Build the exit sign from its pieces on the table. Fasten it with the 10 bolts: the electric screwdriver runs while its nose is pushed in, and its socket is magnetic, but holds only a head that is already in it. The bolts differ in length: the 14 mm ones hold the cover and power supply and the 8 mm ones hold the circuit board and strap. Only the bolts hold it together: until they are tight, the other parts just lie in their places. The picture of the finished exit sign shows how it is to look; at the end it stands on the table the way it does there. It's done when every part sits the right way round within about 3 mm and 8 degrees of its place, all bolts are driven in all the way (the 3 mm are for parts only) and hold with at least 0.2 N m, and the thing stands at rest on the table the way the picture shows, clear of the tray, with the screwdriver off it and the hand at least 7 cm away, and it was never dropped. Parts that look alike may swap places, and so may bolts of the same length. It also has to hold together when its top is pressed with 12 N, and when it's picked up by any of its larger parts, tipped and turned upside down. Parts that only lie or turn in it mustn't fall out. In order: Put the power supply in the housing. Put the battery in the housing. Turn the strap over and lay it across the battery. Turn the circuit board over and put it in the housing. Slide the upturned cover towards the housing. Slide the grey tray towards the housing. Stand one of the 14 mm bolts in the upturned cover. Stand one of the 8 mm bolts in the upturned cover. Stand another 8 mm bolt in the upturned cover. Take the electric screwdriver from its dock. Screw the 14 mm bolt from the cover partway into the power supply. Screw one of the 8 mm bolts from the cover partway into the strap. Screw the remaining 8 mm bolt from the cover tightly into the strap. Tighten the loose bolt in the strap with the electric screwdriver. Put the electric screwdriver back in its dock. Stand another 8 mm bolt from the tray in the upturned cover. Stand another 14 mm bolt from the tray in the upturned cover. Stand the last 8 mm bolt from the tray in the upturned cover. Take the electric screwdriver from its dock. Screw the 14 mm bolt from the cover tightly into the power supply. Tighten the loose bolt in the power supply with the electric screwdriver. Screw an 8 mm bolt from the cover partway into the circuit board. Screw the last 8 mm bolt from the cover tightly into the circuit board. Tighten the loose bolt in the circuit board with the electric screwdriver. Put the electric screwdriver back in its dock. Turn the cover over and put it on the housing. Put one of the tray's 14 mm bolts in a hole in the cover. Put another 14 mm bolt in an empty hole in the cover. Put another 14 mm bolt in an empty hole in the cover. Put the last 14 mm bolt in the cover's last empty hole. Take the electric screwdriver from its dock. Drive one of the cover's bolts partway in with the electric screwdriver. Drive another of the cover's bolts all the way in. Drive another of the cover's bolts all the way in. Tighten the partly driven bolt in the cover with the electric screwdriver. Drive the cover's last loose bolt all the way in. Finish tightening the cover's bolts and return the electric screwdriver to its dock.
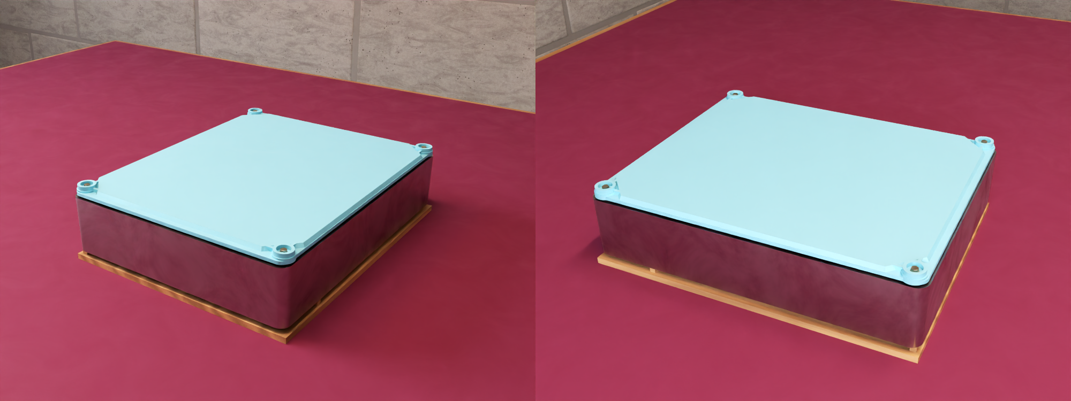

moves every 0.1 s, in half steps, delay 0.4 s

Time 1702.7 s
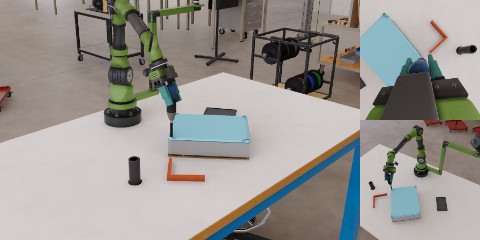C523 R499648632537589472442498418041e441571712

hold
hold
hold
hold
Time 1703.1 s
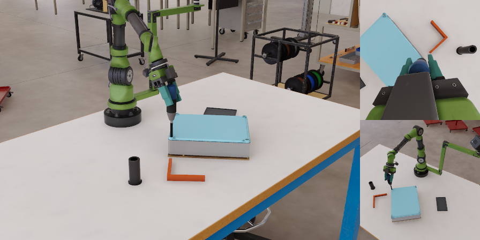C523 R499648632537589472442498418041e441571712

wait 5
R499504502
R498500500
R500496500
R500492500
R500484502
R500476502
R500476502
R500478500
